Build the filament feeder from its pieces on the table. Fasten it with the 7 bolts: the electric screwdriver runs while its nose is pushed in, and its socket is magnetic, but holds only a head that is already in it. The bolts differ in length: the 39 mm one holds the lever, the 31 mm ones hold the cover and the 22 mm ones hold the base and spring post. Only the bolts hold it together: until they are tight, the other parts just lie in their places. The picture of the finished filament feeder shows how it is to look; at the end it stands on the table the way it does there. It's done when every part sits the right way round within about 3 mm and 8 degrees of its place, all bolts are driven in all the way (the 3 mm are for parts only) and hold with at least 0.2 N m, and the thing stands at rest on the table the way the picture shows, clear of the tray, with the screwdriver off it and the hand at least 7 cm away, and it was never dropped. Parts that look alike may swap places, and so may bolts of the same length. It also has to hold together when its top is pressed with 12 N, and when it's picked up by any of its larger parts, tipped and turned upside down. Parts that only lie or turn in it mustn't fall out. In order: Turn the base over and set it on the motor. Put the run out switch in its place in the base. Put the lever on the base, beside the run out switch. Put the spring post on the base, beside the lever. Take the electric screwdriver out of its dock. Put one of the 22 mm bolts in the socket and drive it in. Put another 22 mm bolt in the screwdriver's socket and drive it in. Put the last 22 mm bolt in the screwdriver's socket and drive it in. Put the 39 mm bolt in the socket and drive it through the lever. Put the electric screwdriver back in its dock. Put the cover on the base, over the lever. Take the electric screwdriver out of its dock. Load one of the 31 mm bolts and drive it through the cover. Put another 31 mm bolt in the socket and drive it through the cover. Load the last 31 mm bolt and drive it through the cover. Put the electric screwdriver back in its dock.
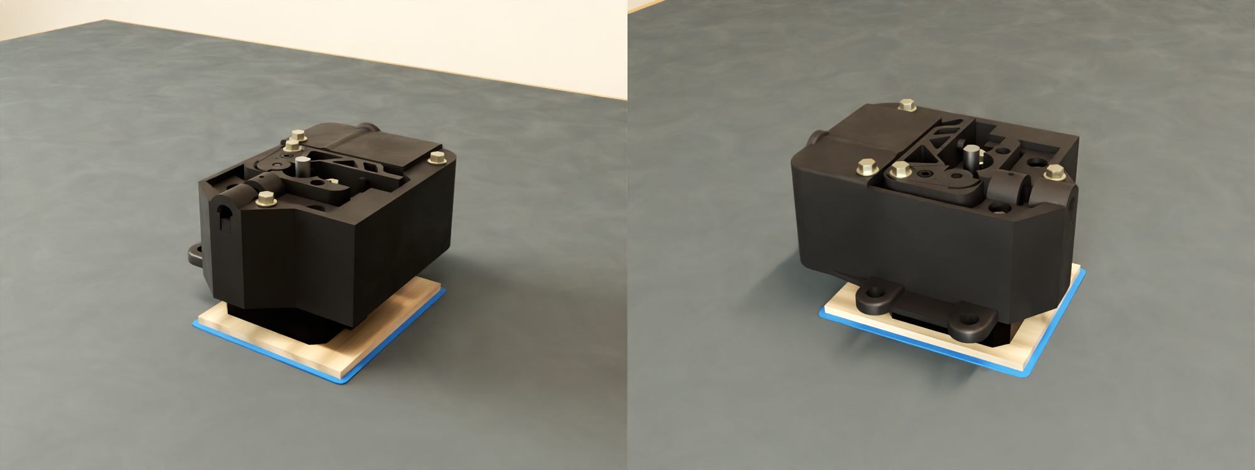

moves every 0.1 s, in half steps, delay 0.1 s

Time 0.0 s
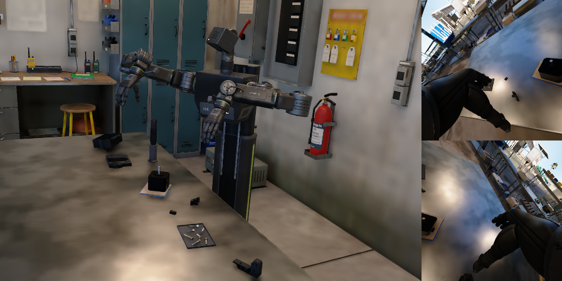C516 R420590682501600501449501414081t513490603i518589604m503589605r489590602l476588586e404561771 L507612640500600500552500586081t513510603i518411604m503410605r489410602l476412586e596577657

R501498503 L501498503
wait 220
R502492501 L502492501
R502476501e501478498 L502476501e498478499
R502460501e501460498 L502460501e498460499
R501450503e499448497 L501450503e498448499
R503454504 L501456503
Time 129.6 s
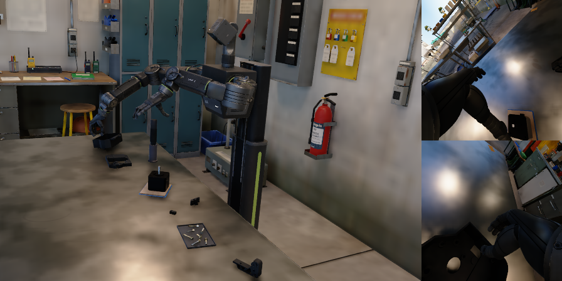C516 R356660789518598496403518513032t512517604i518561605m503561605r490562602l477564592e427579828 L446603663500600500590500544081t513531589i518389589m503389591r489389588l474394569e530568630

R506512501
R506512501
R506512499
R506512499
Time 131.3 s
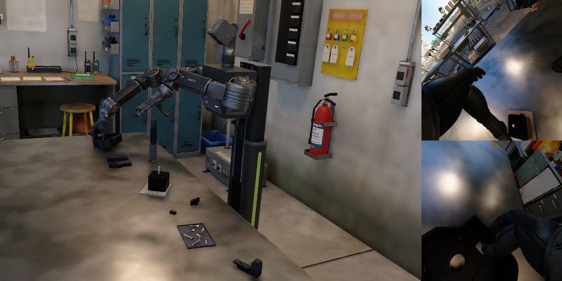C516 R358667789518598496403519513025t512520604i518558605m503558605r490559602l477561592e427583827 L446603663500600500590500544081t513531589i518390590m503389591r489389588l474394569e530568630

Ri500495500m500495500r500495500l500495500
Rt500504500i500494500m500494500r500495500l500495500
Rt500504500i500494500m500494500r500495500l500494500
Rt500504500i500494500m500494500r500494500l500494500
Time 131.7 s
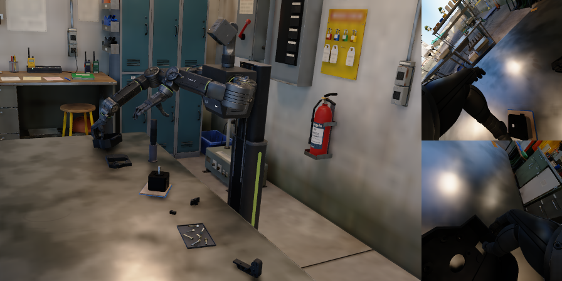C516 R358667789518598496403519513014t513525604i518551606m503551606r490552602l477555592e427583827 L446603663500600500590500544081t513531589i518390590m503389591r489389588l474394569e530568630

Rt500504500i500499499m500494499r500494500l500494500
Rt500504500i500500499m500495499r500494500l500494500
Rt500504500m500496500l500495500
Rt501506498i499496499m500498499r500496500l501495500
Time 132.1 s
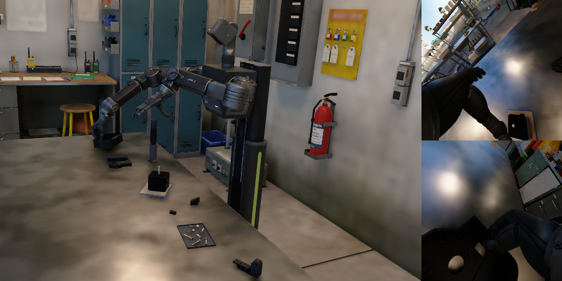C516 R358667789518598496403519513005t513529605i518548605m503545606r490545603l476547592e427583827 L446603663500600500590500544081t513531589i518390590m503389591r489389588l474394569e530568630

Rt502518492i499489496m501494496
Rt504529485i499483493m501491494r501495497
Rt504531482i499483492m501490494r501494497
Ri499483492l500499500
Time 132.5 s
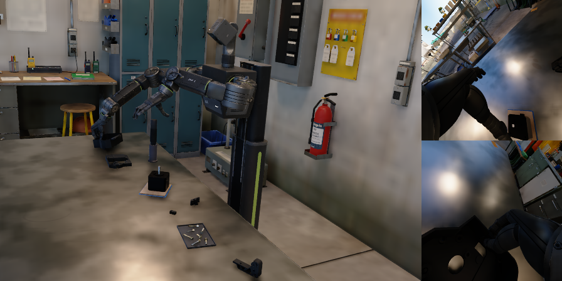C516 R358667789518598496403519513001t513531604i517546605m504544605r489542603l477543592e427583827 L446603663500600500590500544081t513531589i518390590m503389591r489389588l474394569e530568630

Rt503530483m500490495r501496498
Rr501495498
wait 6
Rm499489494
Rr501494497
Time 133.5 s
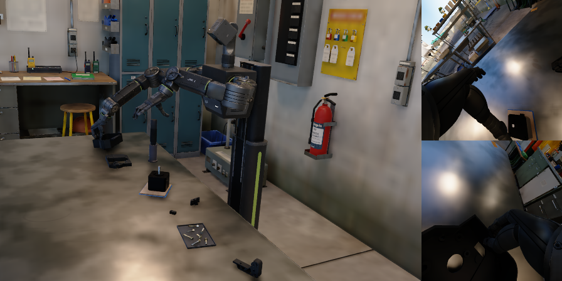C516 R358667789518598496403518513001t514532604i519546605m506544605r489541602l477542592e427583827 L446603663500600500590500544081t513531589i518390590m503389591r489389588l474394569e530568630

hold
Rt501530483
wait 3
Rm497489493
Rr502494497
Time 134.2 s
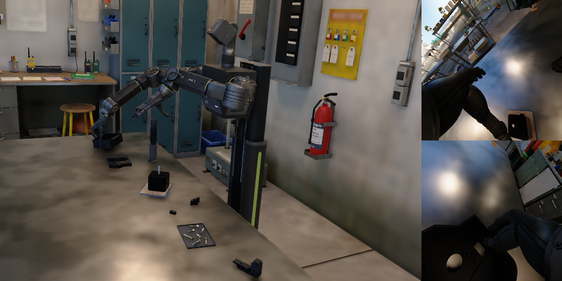C516 R358667789518598496403518513001t515532604i519546605m507544605r489540602l477542592e427583827 L446603663500600500590500544081t513531589i518390590m503389591r489389588l474394569e530568630

Rm498489494
Rm499490495
Rm501491496r501495497
Rm503494497
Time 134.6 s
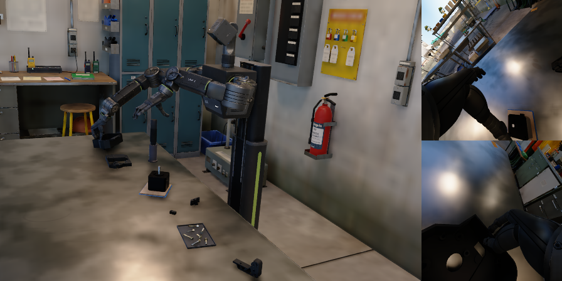C516 R358667789518598496403518513000t515532604i519546605m501542604r490540602l477542592e427583827 L446603663500600500590500544081t513531589i518390590m503389591r489389588l474394569e530568630

Rt501530483m502493496
Rm500491495r500496498
Rt500530484
hold
Rr501495497
Rr502494497
Ri497482491
Rr501495498
Rt499530483r500496498
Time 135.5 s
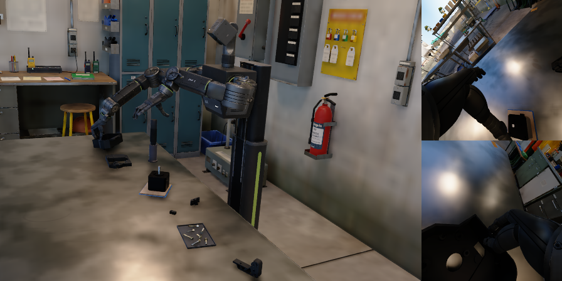C516 R358667789518598496403518513000t514532604i519546605m503543605r490540602l477542592e427583827 L446603663500600500590500544081t513531589i518390590m503389591r489389588l474394569e530568630

hold
Rr501494497
hold
hold
hold
hold
hold
Rt499530484
hold
hold
hold
hold
hold
Rt498530483
hold
hold
Rt498530484r502494497
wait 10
Ri497481491
Rt497530484
hold
hold
hold
hold
hold
hold
R502482500i498481490
R502458500
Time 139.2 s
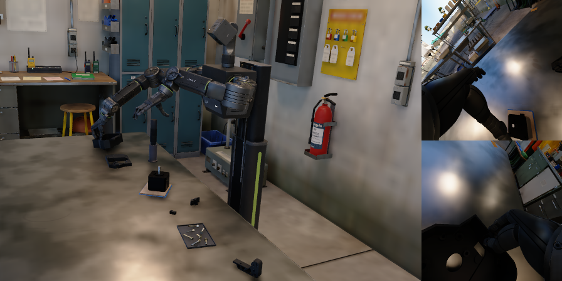C516 R358667789518598496403518513000t513531604i519545605m503543605r490540602l477542592e427583827 L446603663500600500590500544081t513531589i518390590m503389591r489389588l474394569e530568630

R502430500r501495497e502464515
R502412499t498531483i499482490r501496498 Lt500499500i500502501m500502501r500501501l501501502
R506400493496498501500i500483491m501493496 L499500504505502503500t500498502r500504503l501503504
R510394486491494504500r501497499 L492502508510506509500t500492506i500505504m500504502e506498499
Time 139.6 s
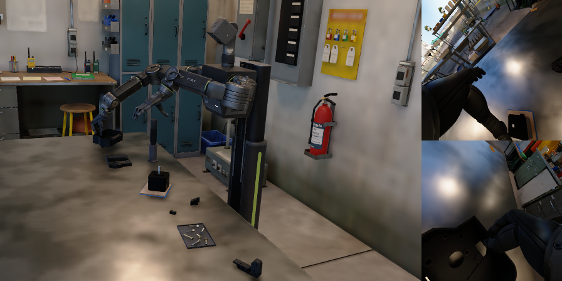C516 R358660789518598496402518513001t513530604i517545605m503542604r490538601l477542592e428578830 L446603663500600500590500544081t513531589i518390590m503389591r489389588l474394569e530567630

R516396477482490508500 L482502516519512515500t500482511i500510506m500506503
R523400466472486514500r500497498 L474504522526516521500t501471514i500516508m500509504r500501501
R528404462463482516500e532478553 L468504529531518526500t501473510i500514506m500509503
R531406458461482517500 L466504531534518529500t501481506i500509504m500506503
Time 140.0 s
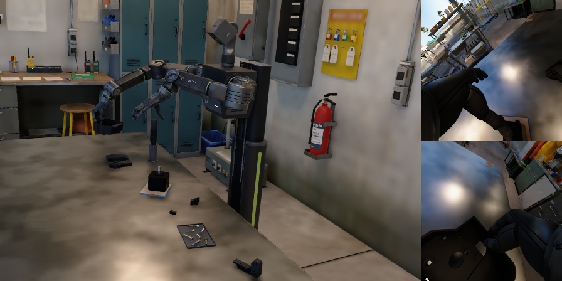C516 R359641785514598489401514507001t513530604i516544604m504543605r490539602l477542592e432572838 L443604666494599509592502539081t513514600i517401596m503396595r489393591l475397573e532568629

R531410458459480517500r501496498 L463504532536520529500t499523489i500488495m500494499
R529410458461480517500 L464502530536520529500m500492498
R529414458460480519500 L464504530536520529500
R529416458458480519500 L462506530536520529500e500526500
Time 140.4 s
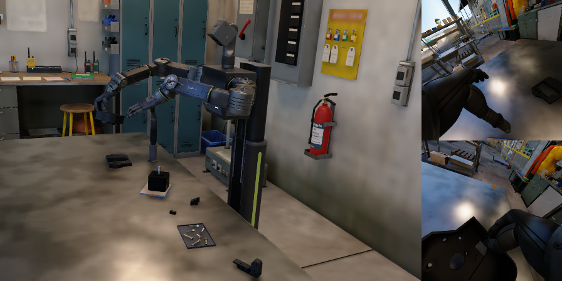C516 R364626778506595468400504494001t512530604i516544604m504543605r490540602l477542592e438570846 L436604672481594530595510529081t513518598i517398595m503396596r489393591l475398573e534573629

R529420458458480519500 L462508530536520529500
R527424457459480517500i500484492 L463508532536520529500
R527430455458480519500 L463510534536520529500
R527438455458480519500t499532482 L463510534536520529500
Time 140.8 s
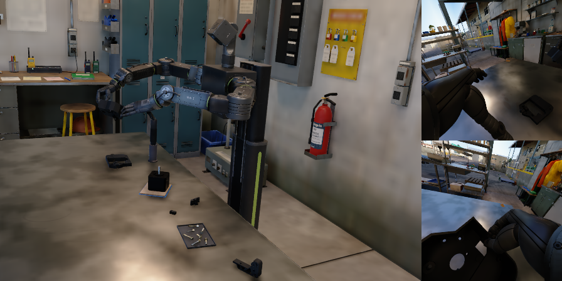C516 R368613770500585448402490483001t512530604i517544604m504543605r490540602l477542592e442570852 L429605677472581551596520521081t512527593i517394593m503394594r489393591l475398573e533578629

R528446453458480519500 L463508532536520529500
R527454455461480517500 L462508530536520529500
R528462453460480519500 L460508529537518527500
R526470453460480519500t500532482 L459508531537518527500
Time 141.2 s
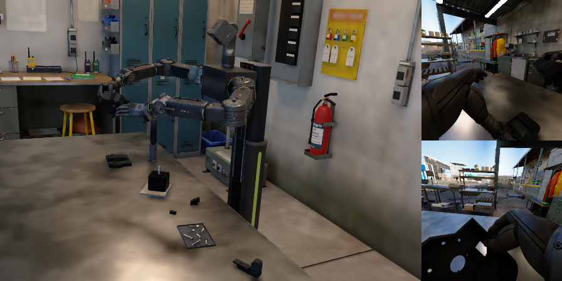C516 R372603762499571429406475476001t511530604i517544604m504543605r490541602l477542592e444572854 L422606684467564569594532514081t512527593i517394593m503394594r489393591l475398573e529585630

R524478452461482517500t501532482 L462508530535516527500
R523484458466486514500 L466508529531516526500
R522490462468486515500 L469508525529514524500
R524496461465484516500 L468506529531516524500
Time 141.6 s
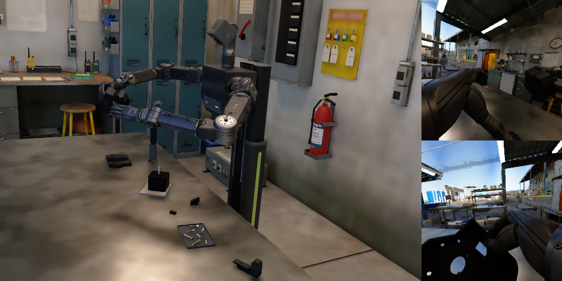C516 R375599753501554416412460473001t511530604i517543604m504543605r489541602l477542592e444579853 L415606689467545583589543512081t512527593i517394593m503394594r489393591l475398573e522605638

R524502461463484518500 L464506530535518527500
R524506463459484517500 L461508534537520527500
R521510464458484519500t502532482i499486492 L458510537536520527500
R522510462458482519500i499486493 L458510545535518527500
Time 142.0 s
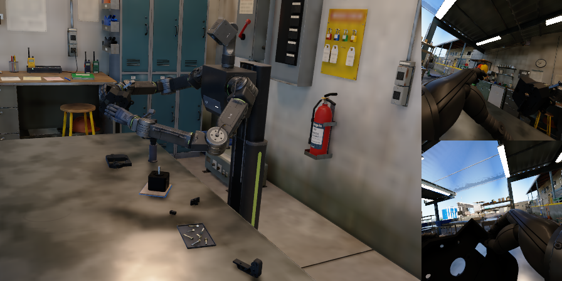C516 R379598745506537407420447474001t511530604i517543604m504543605r489542603l477542592e445602847 L409607694472524593584554512081t512527593i517394593m503394594r489393591l475398573e513621652

R522510460458482519500 L460510554531516524500
R525508457458482519500r502493496 L467508568522512518500
R525508457461484517500t503532483 L475504578514506512500
R522506462468486515500l500499499 L483500578
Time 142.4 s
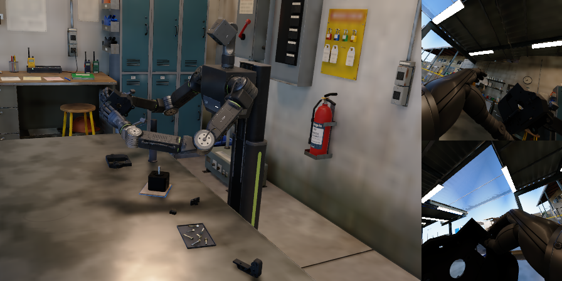C516 R383599739513515402429433480001t511530604i518543604m504543605r490542603l477542592e451626830 L402608703480503598577563514081t512527593i517394593m503394594r489393591l475398573e501626669

R516504469477490511500r500495497e515538415 L490496567
R511500480486494507500 L495496544
L499496522500500500500
Rt503532483 L502498507
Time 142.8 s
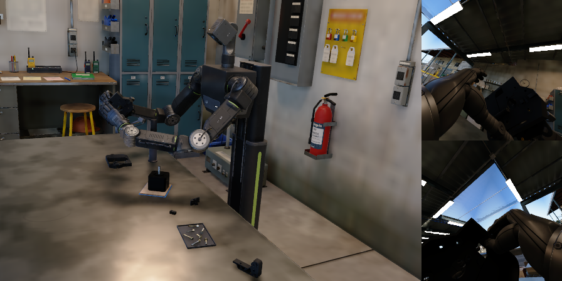C516 R385599734519501402435425487001t511530604i518544604m504543605r490542602l477541591e454634816 L399608714480500598575564515081t512527593i517394593m503394594r489393591l475398573e498628677

Rr501494497
Rt504532483
hold
hold
hold
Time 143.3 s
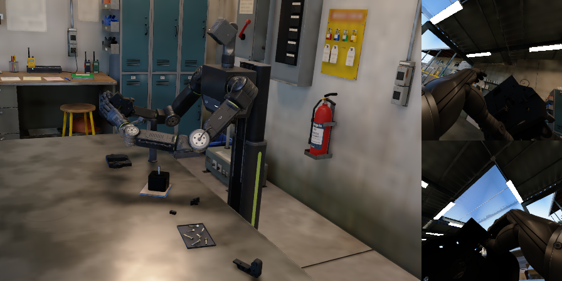C516 R386599733519500402435425488001t511530604i518544604m504543605r490542602l477541591e454634815 L399608715481500598575564515081t512527593i517394593m503394594r489393591l475398573e498628677

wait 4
Rt505532482l501499500
hold
hold
Rl500499500
Rt504532483
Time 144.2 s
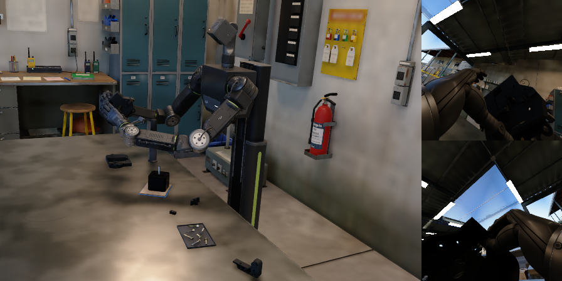C516 R386599733519500402435425488001t512530604i518544604m504543605r490542602l478541592e454634815 L399608715481500598575564515081t512527593i517394593m503394594r489393591l475398573e498628677

Ri498485492
hold
hold
Rl499500500
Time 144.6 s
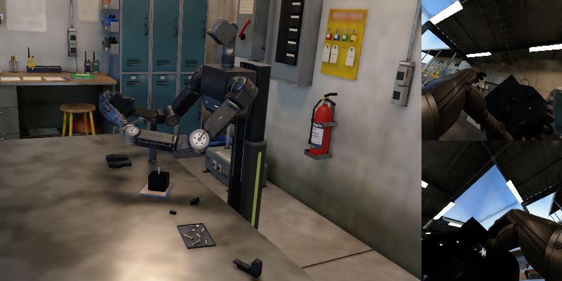C516 R386599733519500402435425488001t512531604i517544604m504543605r490542602l478541592e454634815 L399608715481500598575564515081t512527593i517394593m503394594r489393591l475398573e498628677

Rt505532483r501495498
hold
hold
hold
Ri499484492l501499499
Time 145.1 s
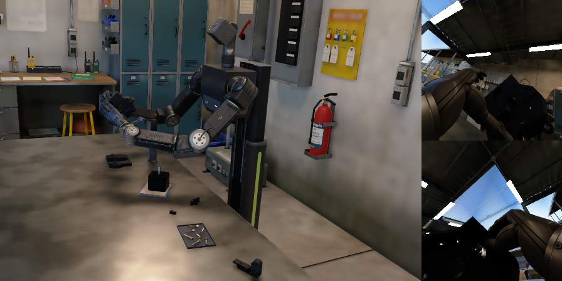C516 R386599733519500402435425488000t512531604i517544604m504543605r490542602l477541592e454634815 L399608715481500598575564515081t512527593i517394593m503394594r489393591l475398573e498628677

hold
hold
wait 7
Rl499500500
hold
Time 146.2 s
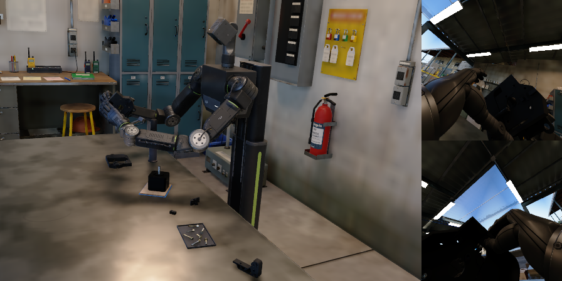C516 R386599733519500402435425488000t513531604i518544605m504543605r490542602l477541591e454634815 L399608715481500598575564515081t512527593i517394593m503394594r489393591l475398573e498628677

hold
Rl501499500
hold
hold
hold
hold
hold
hold
hold
hold
hold
hold
hold
Rt505531483
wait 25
Rt505531483
hold
hold
hold
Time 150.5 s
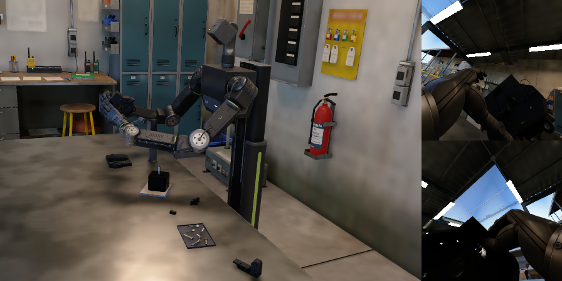C516 R386599733519500402435425488000t513531604i518544605m504543605r490542602l477541592e454634815 L399608715481500598575564515081t512527593i517394593m503394594r489393591l475398573e498628677

hold
Rm500493496 L503498505
L499500520503502503500
L495500538507504506500
L490500549509504506500
L490500551509504506500
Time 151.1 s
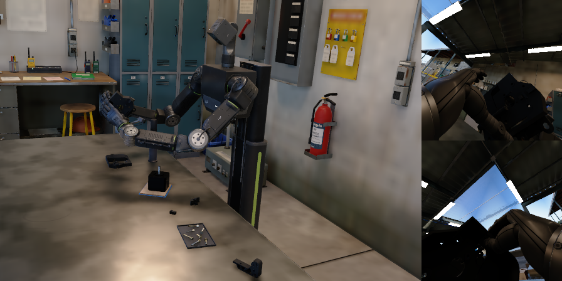C516 R386599733519500402435425488001t513531604i518545605m504543605r490542602l477541592e454634815 L398608719482497598574565516081t512527593i517394593m503394594r489393591l475398573e496628679

L493498546
L498498541
L501496537e493498513
L501498531
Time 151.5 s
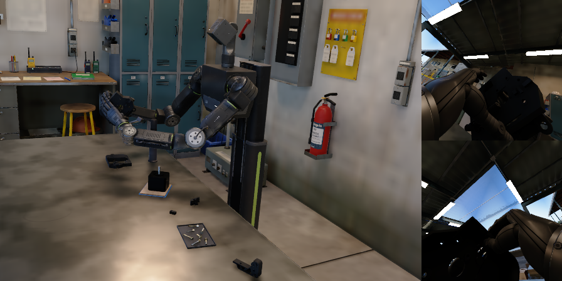C516 R386599733519500402435425488001t513531604i518545605m504543605r490542602l477541592e454634815 L397608727483494598573566517081t512527593i517394593m503394594r489393591l475398573e493628686

L502498519
L502498509
hold
Lt500499500i500501500r500502502l501501501
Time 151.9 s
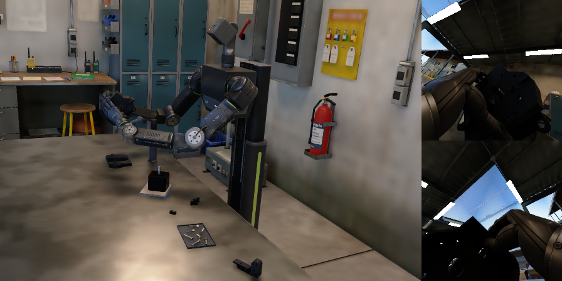C516 R386599733519500402435425488001t513531604i518545605m504543605r490542602l477541592e454634815 L396608730483494598573566517081t512527593i517394593m503394594r489393591l475398573e493628687

Lt501494503i500504502m500502501
Lt501488507i500507504m500504502r500505504l501504504
Lt500493505i500504503m500503501r500505504l501504504
Rm500492496 Lt500497502i500500501m500501500
R504500499
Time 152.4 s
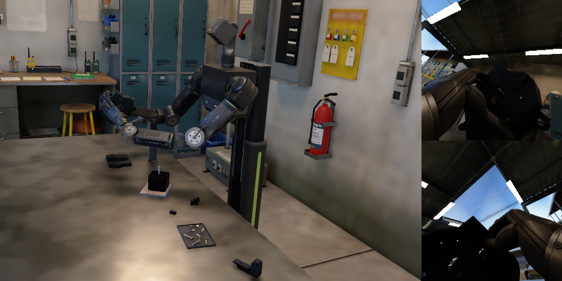C516 R385599733519500402435425488000t513531604i518545605m504544605r490542602l477541592e454634815 L397608730483494598573566516081t513523595i517399596m503396596r489397594l476400576e493628687

Lt500497502i500501501m500500501r500502501l500502502
hold
Lt500496503m500501501
Lt500495503i500502501m500502501r500502501l500502501
Lt500494502i500503501m500503501r500503502l500502502
Lt500494503i500504502m500503502
Lt500494503r500501500l500501501
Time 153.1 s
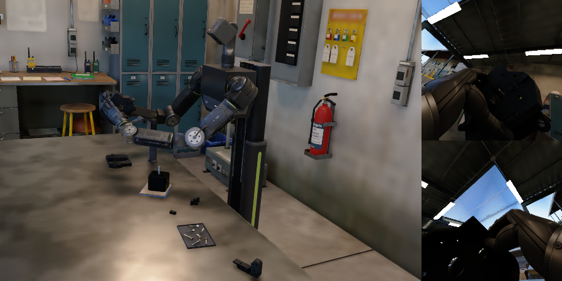C516 R385600733519500402435425488000t513531604i518545605m504544605r490542602l477541592e454634815 L396608730483494598573566517081t513522597i517400597m503398597r490402597l476405581e493628687

Lt499493503r500502501
Lt499491504i500505502m500502501l500502501
Lt499491504i500506503m500502501r500501501
Lt500491504m500502501r500503501
Lt500489504i500507503m500502501r500504501
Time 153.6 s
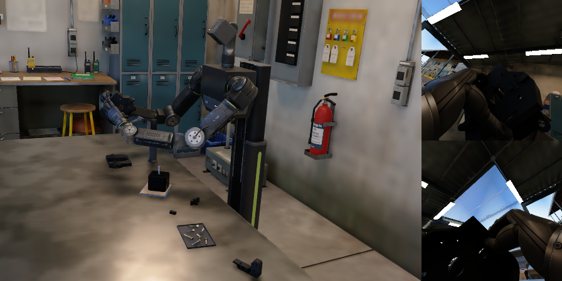C516 R385600733519500402435425488000t513531604i518545605m504544605r490542602l477541592e454634815 L396608730483494598573566517081t513520598i517401598m503401599r489402598l476408582e493628687

Lt500488504
Lt500487504i500508503m500502500r500503501
Lt499487505m500503501
Ri499483491 Lt499487505i500509504
Lt499486505i500510504m500504501
Lt499484505
Ri499482491 Lt500482505i500510504
Rt505530484 Lt500481506m500504501
Ri499483491 Lt499481506i500511505r500504502
Lt499480506i500512505m500505502
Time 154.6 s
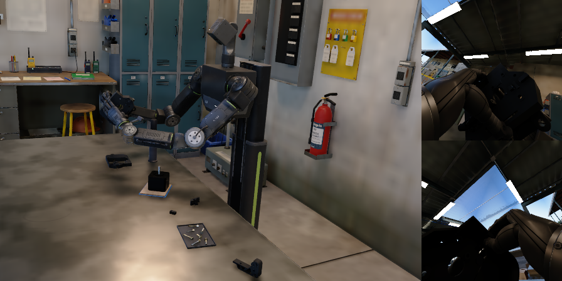C516 R385600733519500402435425488000t513531604i518545605m504544605r490542602l477541592e454634815 L396608730483494598573566517081t513519599i517402598m503402599r489402598l476408582e493628687

Ri498484492 Lt500479506i500513505r500505502
Lt500477506m500506501
Lt500476506i500514505m500506501r500506502
Ri499482491 Lt500475506
Lt500474506i500515505
Li500516505m500507501
Ri498483491 Lt499473506
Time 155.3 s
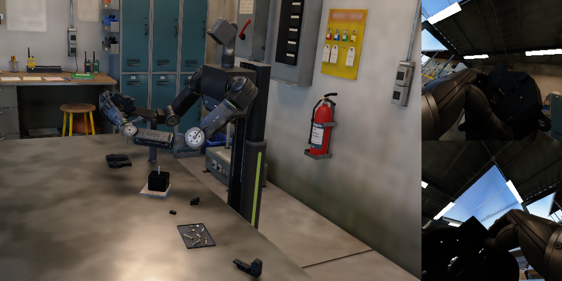C516 R385600733519500402435425488000t513531604i518545605m504544605r490542602l477541592e454634815 L396608730483494598573566517081t514518599i518402598m503403600r489403598l476408582e493628687

Lt499471507i499517506m500508502r501506502
Li499517505
Rt504530484i497484492
Li500516505
hold
Rl501499499 Lt500471507r500506502
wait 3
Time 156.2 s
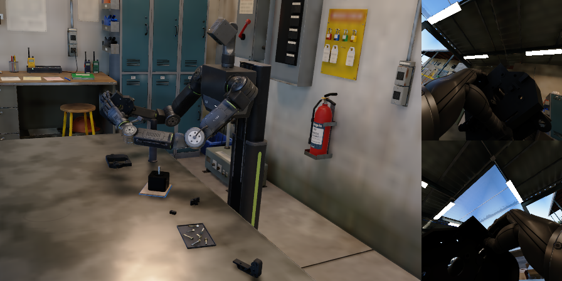C516 R385600733519500402435425488000t514531604i519545605m504543605r490541602l478541591e454634815 L396608730483494598573566517081t513519599i518403599m503403600r490403598l476408582e493628687

hold
hold
hold
Li499515505
hold
Rl500501500 Lt500472507
hold
hold
Ri497483491l499500500
hold
hold
hold
hold
Lt499473507i500515505m500508502
hold
Lr500507503
hold
hold
Lr500508503
hold
hold
hold
Rt503530484
hold
hold
Lt499473507
hold
hold
Lt499474507r501508503
hold
hold
Lm500508502r500509503
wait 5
Lt500474507
hold
Ri498482490
hold
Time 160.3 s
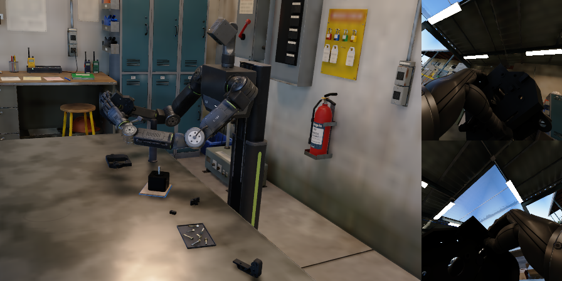C516 R385600733519500402435425488000t513531604i518545605m504543605r490541602l477541591e454634815 L396608730483494598573566517081t513520598i517403599m503404600r489404599l476408582e493628687

hold
Lm500509502
Ri499481490
Lt499475506r501508503
Rm500491496
hold
Ri498482490m500491495 Lt498475506r501509503
hold
hold
Ri497483491m499490494 Lt498476506
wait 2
Rt503529485i497484492m498489493r501496498 Lt497476506
Rt501515495i498492497m498494497r500498499
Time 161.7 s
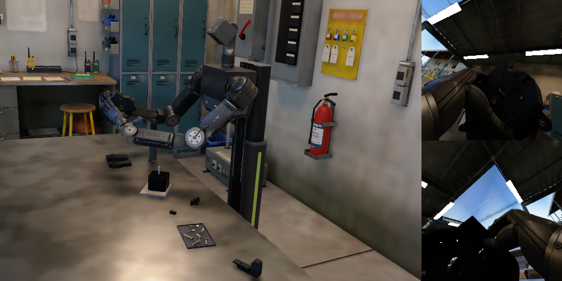C516 R385600733519500402435425488000t514531604i519545605m506543605r490541602l477541591e454634815 L396608730483494598573566517081t514519599i517403599m503404600r490404599l476408582e493628687

Rt500499500i501500500m501500500r499500500
Ri501501500m501501500r500501500l500501500
Rt500499500i501502500m501502500r500502500l500502500
Rt500499500i500502500m501502500r500503500l500503500
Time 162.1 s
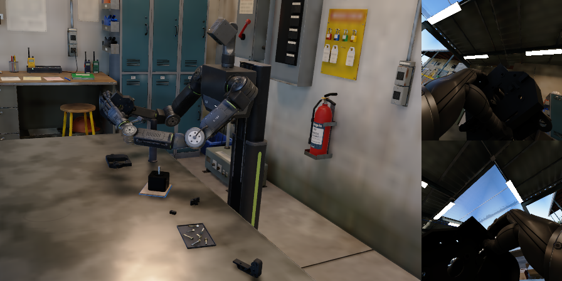C516 R385600733519500402435425488004t514528604i520546605m506544605r490542602l477542591e454634815 L396608730483494598573566517081t513519599i517403599m503404600r490404599l476408582e493628687

Rt500498500i500503500m501503500r500504500l500504500
Rt500492500i499509500m500511500r500514500l499512501
Rt499488500i499513500m499513500r500517500l499517501
Rt499491500m498513500l499512501
